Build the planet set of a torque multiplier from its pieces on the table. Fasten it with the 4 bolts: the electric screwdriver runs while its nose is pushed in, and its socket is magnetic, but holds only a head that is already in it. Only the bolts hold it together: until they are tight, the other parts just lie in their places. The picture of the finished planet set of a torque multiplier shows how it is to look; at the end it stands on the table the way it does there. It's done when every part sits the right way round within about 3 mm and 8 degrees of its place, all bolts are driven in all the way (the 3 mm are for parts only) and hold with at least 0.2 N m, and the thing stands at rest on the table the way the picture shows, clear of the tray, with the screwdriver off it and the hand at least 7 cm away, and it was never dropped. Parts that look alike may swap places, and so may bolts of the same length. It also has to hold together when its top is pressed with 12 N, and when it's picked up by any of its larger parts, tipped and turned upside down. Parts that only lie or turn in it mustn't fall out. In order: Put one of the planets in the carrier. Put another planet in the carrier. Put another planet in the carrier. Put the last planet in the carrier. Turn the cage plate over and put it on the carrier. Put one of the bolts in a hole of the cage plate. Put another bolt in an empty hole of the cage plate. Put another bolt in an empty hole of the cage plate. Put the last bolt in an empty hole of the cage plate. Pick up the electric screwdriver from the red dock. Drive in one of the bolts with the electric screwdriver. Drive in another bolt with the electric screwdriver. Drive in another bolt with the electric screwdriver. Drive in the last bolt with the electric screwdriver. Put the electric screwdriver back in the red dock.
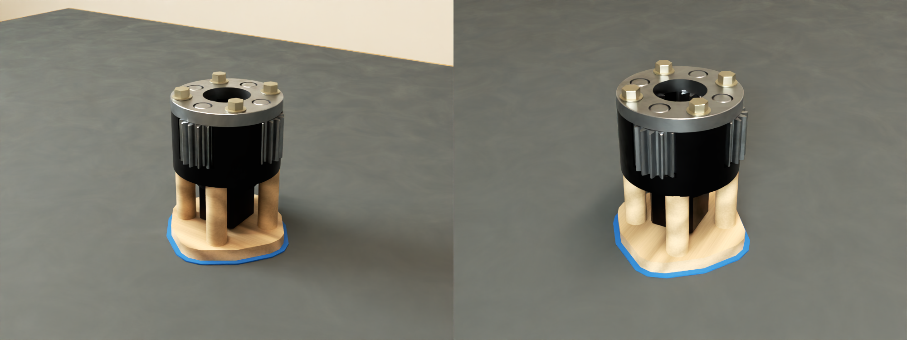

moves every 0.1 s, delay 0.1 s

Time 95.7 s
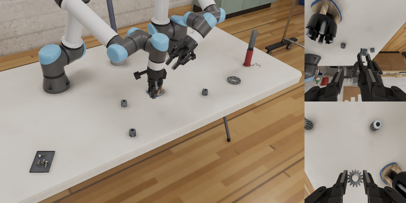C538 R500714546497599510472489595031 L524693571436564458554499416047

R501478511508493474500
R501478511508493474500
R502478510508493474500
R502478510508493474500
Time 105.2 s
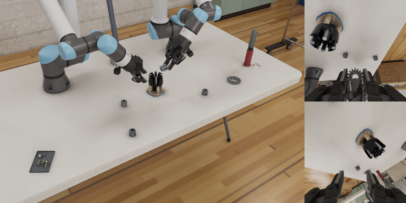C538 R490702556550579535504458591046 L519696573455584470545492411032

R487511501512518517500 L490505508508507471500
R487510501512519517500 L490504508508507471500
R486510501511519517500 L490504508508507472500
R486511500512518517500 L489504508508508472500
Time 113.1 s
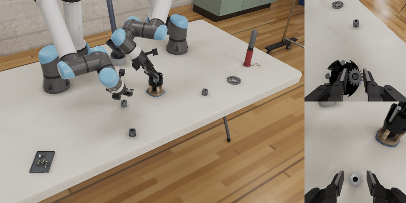C538 R465729557513576563598500479046 L506716582564577503505500400032

L500505500
L500505500
L500505500
L500505500
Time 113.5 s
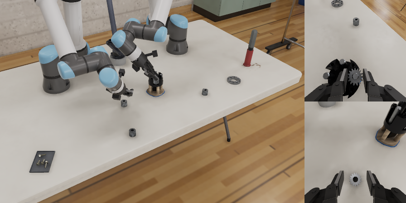C538 R465729557513576563598500479046 L506718582564577503505500400032

L500505500
L500504500
hold
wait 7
L500502500500500500515
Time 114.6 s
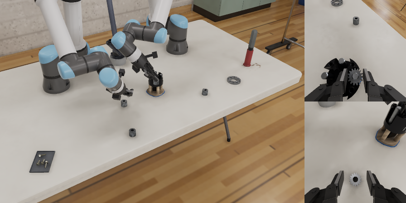C538 R465729557513576563598500479046 L506720582564577503505500400032

L500501500500500500507
L500499500
hold
hold
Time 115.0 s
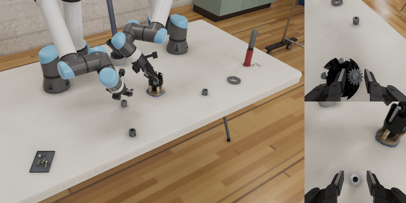C538 R465729557513576563598500479046 L506720582564577503505500400039

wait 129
R500504500 L500497500
R500510499 L500494500
R500516499 L500488500
R500519500 L501484500500499500500
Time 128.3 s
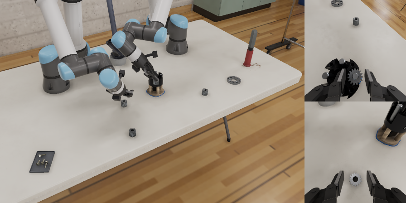C538 R465732557513576563598501479046 L506718582564577503505500400039

R500517500 L507481500500494500500
R500511500 L515482501500488500507
R500505500 L525491501500481500500
R500501500499500500473 L533502501501476500500
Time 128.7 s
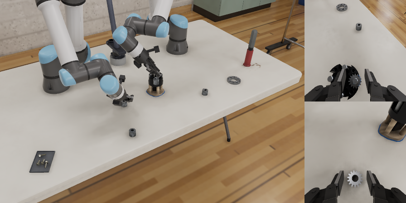C538 R465738557513576564598501479046 L511710583563577510517499401047

L536507501501473500500
R500500500 L536506501500472500500
L536506501500472500500
L536507501501472500500
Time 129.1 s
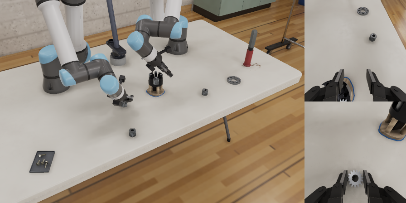C538 R465738557513577563598500479031 L526713583553577534554499416046

L535507501501473500500
L535507500500473500500
L535506500500473500500
L534506500501473500500
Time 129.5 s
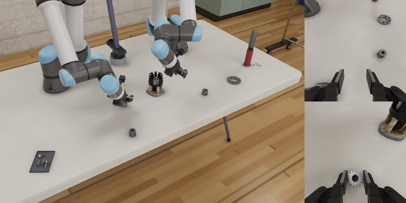C538 R465738557513577563598500479031 L542716584535577553584500445046

L535506499501473500500
L535507499500473500500
L535507500500473500500
L535507500500472500500
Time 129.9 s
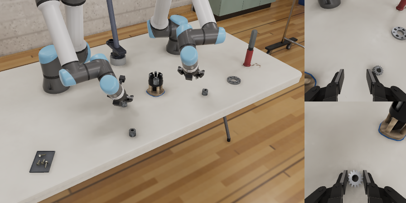C538 R465738557513577563598500479031 L557718584511577563599500483046

L534508500500473500500
L531509500500475500500
L525515500500480500500
L517521500500487500500
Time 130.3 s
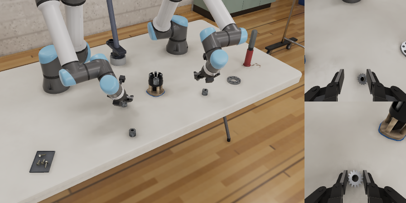C538 R465738557513577563598500479031 L571722585486577562597500523046

L508519500500494500500
L503512500
L500506500
hold
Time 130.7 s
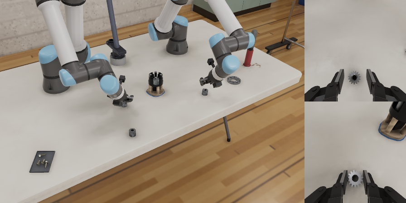C538 R465738557513577563598501479031 L574729585480577561595500531046

hold
hold
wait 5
R500500500
R500494500
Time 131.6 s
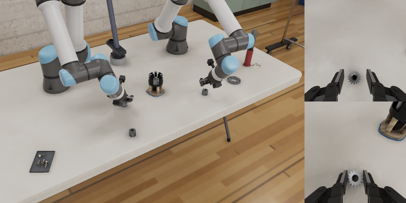C538 R465738557513577563598500479031 L574729585480577561595500531046

R501487501
R505478504500499500500
R510471509501498500500
R519469517500496500500
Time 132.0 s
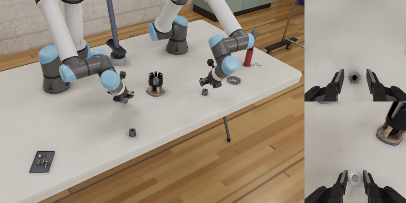C538 R466731558513577563598500480031 L574729585480577561595500531046

R527471524500494500500
R531473528501493500500
R533472529501493500500
R533473530501493500500
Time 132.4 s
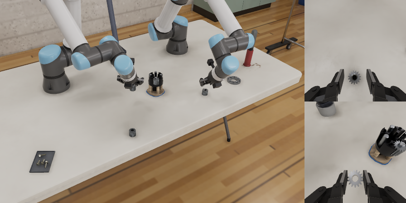C538 R480717571506577563600501490031 L574729585481577561595500530046

R532474529501494500500
R532474529501494500500
R531476528501494499500
R526486524501495499500
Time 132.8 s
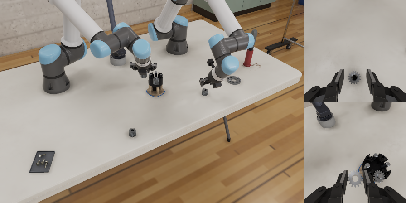C538 R493705584499577564600501500031 L574729585481577561595500531046

R520497518501496500500
R511506509501498500500
R504509502
R500507500
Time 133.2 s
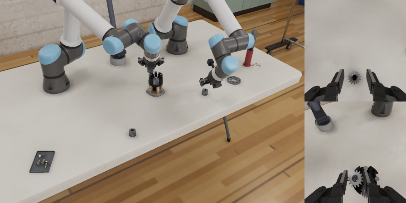C538 R499707589497577564600501504031 L574729585481577561595500531046

hold
hold
hold
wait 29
R500501500499500501500
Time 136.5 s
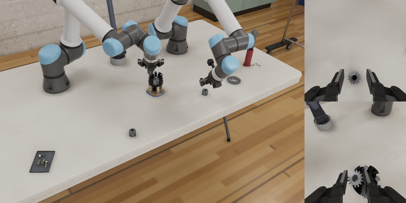C538 R499707589497577564600501504031 L574729585480577561595500531046

R501502500498500502500
R501504500497500502500
R501505500497500502500
R501505500
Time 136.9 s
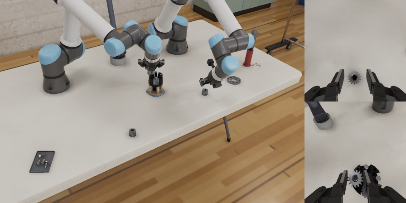C538 R499709589495579561600504504031 L574729585480577561595500531046

R500505500499500501500
R500505500
R500506500
R499507500
